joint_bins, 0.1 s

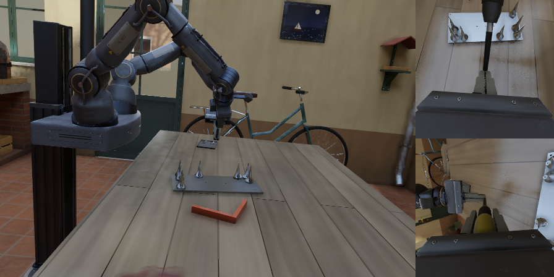R joints 3 42 1 90 30 54 -32, 518 -78 213, -1 70 -71, 16 -70 -70, 35. L joints 12 55 22 91 -2 35 94, 514 24 123, 0 -60 -80, -100 -1 1, 2. Torso joints 547. Base. Camera 482 -1251 415, 0 97 -23, 100 2 9

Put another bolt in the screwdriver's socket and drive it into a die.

129 127 128 128 128 130 128 1 128 128 128 128 128 128 128 0 128 128 128 128
